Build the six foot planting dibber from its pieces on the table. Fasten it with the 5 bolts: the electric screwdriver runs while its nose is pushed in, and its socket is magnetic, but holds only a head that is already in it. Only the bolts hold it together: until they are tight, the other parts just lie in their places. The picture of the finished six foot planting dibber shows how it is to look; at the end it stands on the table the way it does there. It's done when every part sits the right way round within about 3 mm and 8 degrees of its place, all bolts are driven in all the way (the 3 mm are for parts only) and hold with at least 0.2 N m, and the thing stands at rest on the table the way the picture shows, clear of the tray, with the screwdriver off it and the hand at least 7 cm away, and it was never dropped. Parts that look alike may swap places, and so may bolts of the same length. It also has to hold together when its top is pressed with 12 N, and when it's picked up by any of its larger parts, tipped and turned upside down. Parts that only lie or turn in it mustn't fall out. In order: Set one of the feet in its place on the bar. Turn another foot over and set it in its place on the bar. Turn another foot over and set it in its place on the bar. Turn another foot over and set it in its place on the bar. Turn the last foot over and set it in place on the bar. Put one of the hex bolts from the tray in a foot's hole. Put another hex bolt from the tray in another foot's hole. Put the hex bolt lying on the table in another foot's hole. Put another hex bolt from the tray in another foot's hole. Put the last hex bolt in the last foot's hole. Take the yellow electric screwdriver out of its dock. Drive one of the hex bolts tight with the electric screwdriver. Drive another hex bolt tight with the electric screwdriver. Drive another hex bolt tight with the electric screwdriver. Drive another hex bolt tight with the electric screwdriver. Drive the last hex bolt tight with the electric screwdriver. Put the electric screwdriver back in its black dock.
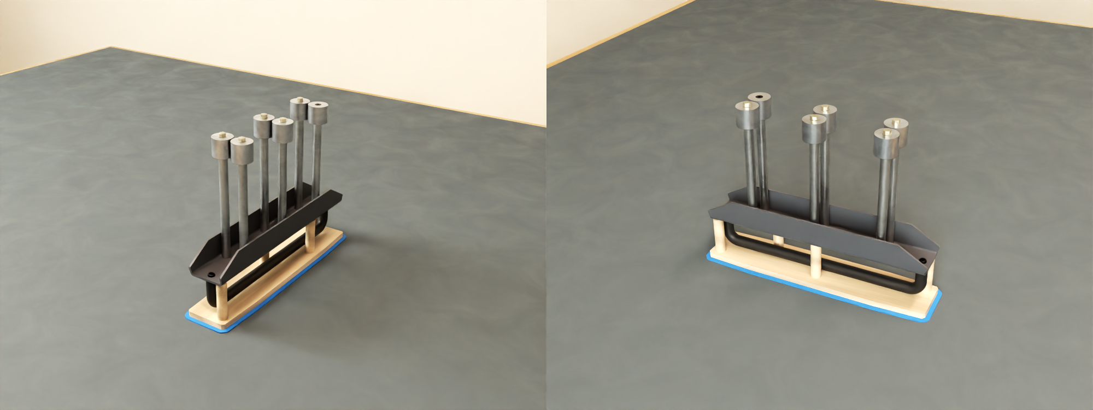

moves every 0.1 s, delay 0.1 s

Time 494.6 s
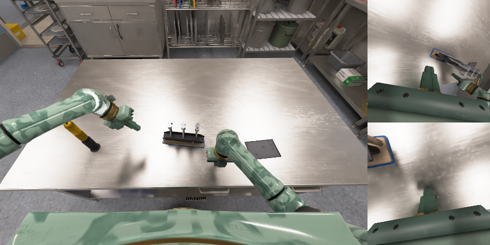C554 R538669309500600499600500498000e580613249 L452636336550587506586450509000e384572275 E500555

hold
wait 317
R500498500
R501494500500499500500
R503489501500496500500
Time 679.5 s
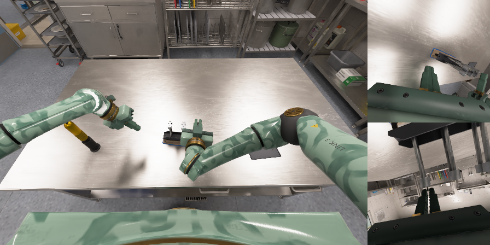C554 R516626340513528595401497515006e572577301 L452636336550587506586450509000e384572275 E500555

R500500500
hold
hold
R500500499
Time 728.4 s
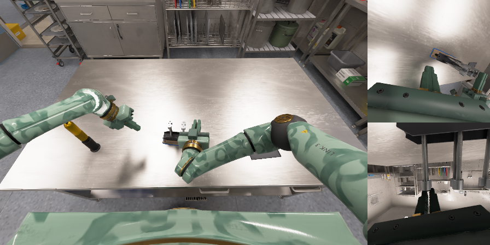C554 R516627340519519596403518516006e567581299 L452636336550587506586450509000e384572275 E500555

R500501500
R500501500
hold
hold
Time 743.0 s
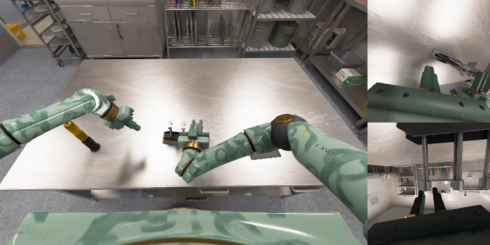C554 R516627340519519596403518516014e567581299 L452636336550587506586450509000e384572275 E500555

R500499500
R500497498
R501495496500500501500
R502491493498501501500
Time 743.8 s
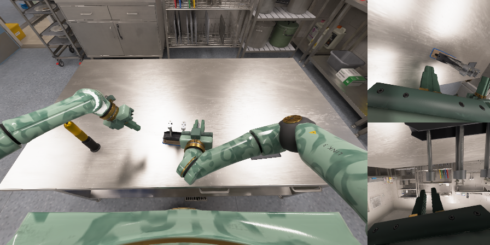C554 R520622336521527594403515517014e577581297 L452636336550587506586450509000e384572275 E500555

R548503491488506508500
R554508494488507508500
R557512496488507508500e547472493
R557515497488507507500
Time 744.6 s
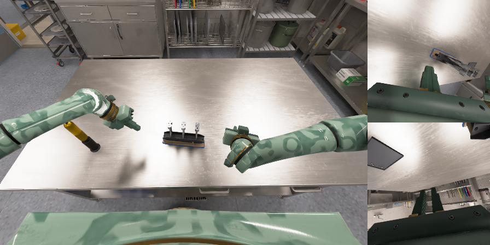C554 R565633332528563572406502535014e612561288 L452636336550587506586450509000e384572275 E500555

R553521497487508507500
R555522495487509507500
R553522495488509506500e524490472
R550522496488510506500
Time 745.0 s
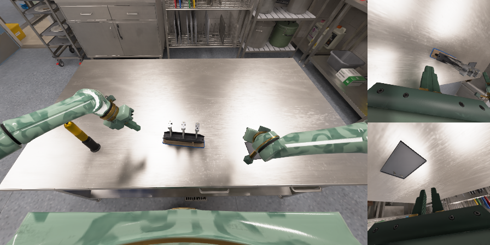C554 R587642331529577556411500546014e624555278 L452636336550587506586450509000e384573275 E500555

R547523497487510506500
R545526498487510506500
R542528499488509505500
R534528499489509504500
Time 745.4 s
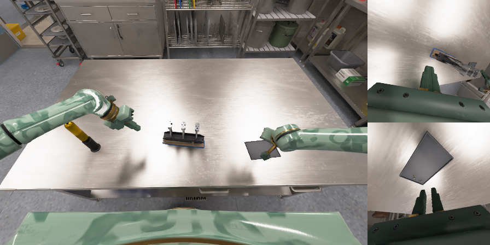C554 R604652330529587539418502557014e627554273 L452636336550587506586450509000e384573275 E500555

R525526499491508503500
R516523499493506502500
R509518500495504502500
R503512500497502501500
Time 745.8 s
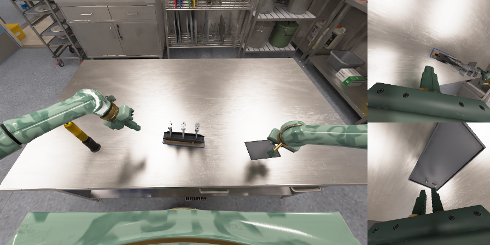C554 R614663330528593525424506565014e623557277 L452636336550587506586450509000e384573275 E500555

R500507500
hold
hold
hold
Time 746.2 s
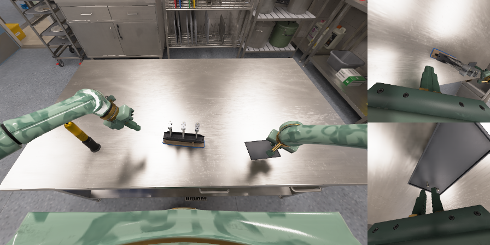C554 R614665330528593523424507565014e622558278 L452636336550587506586450509000e384573275 E500555

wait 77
R500500499
R499502499500501500500
R499503499500502500500
R499503499
R500503499
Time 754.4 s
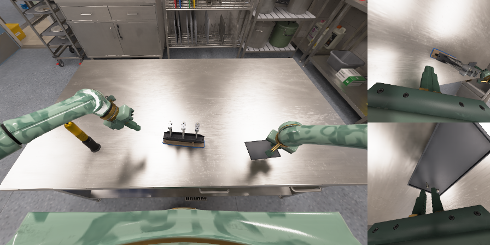C554 R614666330529593523425507566014e622559278 L452636336550587506586450509000e384573275 E500555

R500503499
R500502499
R500501499
R500501499
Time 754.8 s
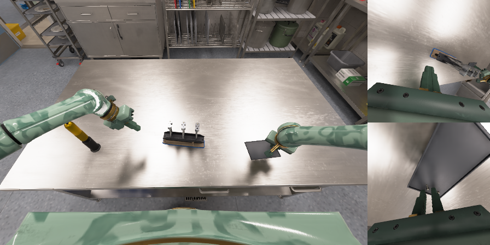C554 R614667330529593523425507566014e622560279 L452636336550587506586450509000e384573275 E500555

R500502500
R500502500
hold
hold
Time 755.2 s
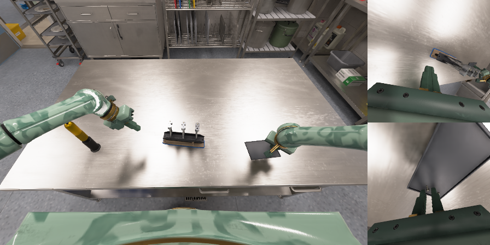C554 R614668330529593523425507566014e621560279 L452636336550587506586450509000e384573275 E500555

R500500499500500500486
hold
hold
hold
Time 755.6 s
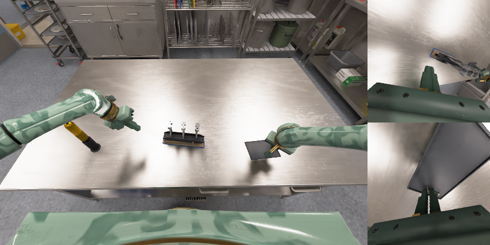C554 R614668330529593523425507566006e621560279 L452636336550587506586450509000e384573275 E500555

R500500500
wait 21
R499496500
R498491500501499500500
R494484501503498500500
R488479502506496500500
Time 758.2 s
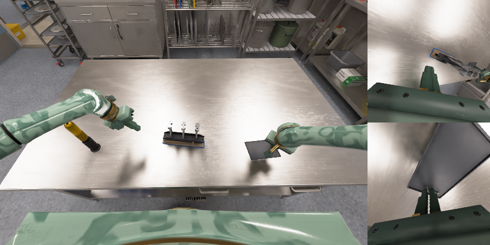C554 R613666330529593524425506566006e623558277 L452636336550587506586450509000e384573275 E500555

R478475503509494499500
R469472504511492499500
R460471505513491499500
R453472505514491499500e499500503
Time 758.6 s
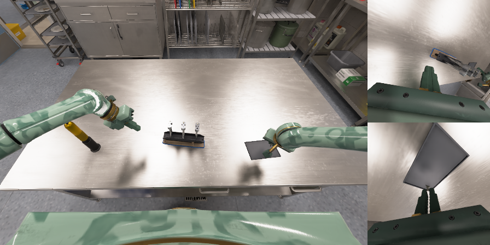C554 R600654331526587541418498557006e626556274 L452636336550587506586450509000e384573275 E500555

R451474505515491498500
R450475506515491498500
R449478505515491498500
R447480504515491497500
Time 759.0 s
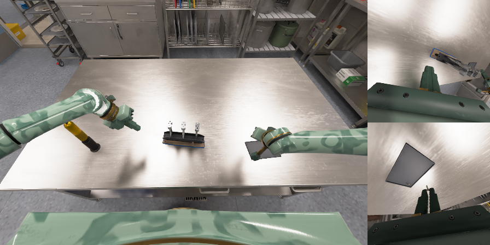C554 R580643333522576561411489545006e622558278 L452636336550587506586450509000e384572275 E500555

R447480504515491497500
R447479505516491497500e476518519
R447479504516491497500
R446481503515492497500
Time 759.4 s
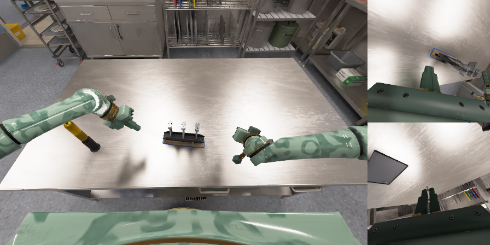C554 R561636335517562576407485532006e613566285 L452636336550587506586450509000e384573275 E500555

R445482503515492496500
R444483503516492496500e461525516
R445485501516492496500
R446486500516493496500
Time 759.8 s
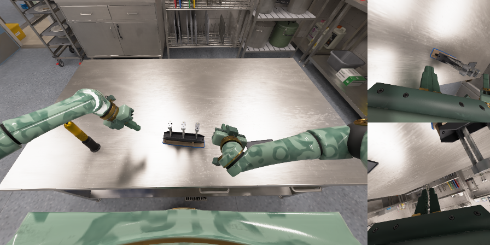C554 R536628336509541591402485517006e597577291 L452636336550587506586450509000e384572275 E500555

R446486501516493496500
R444484501516493496500e453516508
R445485501515493496500
R446487501515494496500
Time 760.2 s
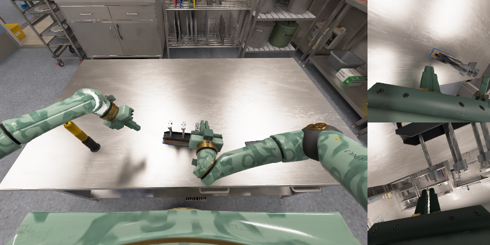C554 R516622337503522598401488506006e578585294 L452636336550587506586450509000e384572275 E500555

R449490500516494496500
R452494499516494495500e454506501
R459500498515494495500
R466504499513495496500
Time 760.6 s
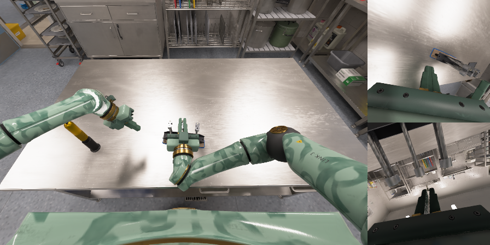C554 R493619337495496600400495495006e559588294 L452636336550587506586450509000e384572275 E500555

R476508500510496497500
R485511500507497498500
R494511500504498499500
R498508501502499499500
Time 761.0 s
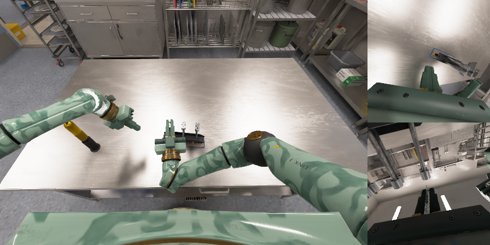C554 R486622337491485598400499491006e550590290 L452636336550587506586450509000e384572275 E500555

R500504501
hold
hold
hold
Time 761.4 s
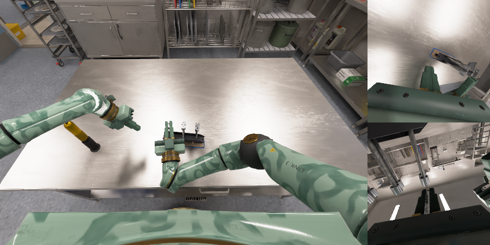C554 R485624337491484598400500490006e549591290 L452636336550587506586450509000e384572275 E500555

hold
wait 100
R500501499502500503500
R501502499504500506500
R501503499504500506500
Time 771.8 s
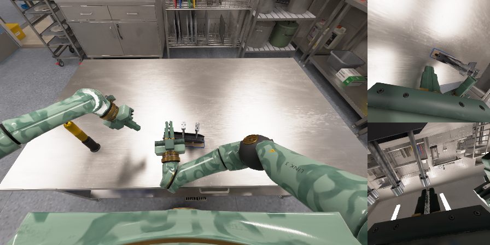C554 R485624337491481598401496490006e549592289 L452636336550587506586450509000e384572275 E500555

R501502500502500504500
R501502500501500502500
R501502499
R500502499
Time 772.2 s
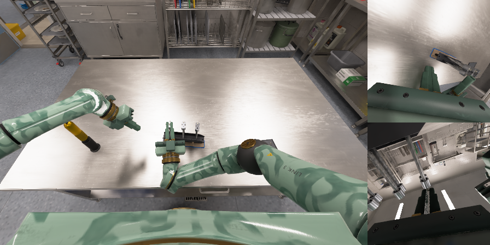C554 R486626337492479597401493490006e548593287 L452636336550587506586450509000e384572275 E500555

R500502500
hold
R500501500
R500501499
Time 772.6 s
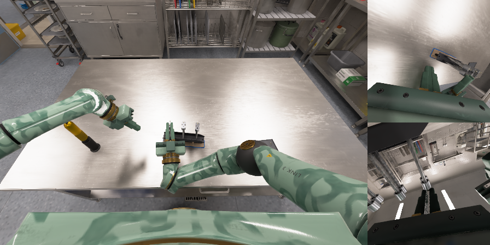C554 R486626337492479597401493490006e548594287 L452636336550587506586450509000e384572275 E500555

R500502499
hold
hold
hold
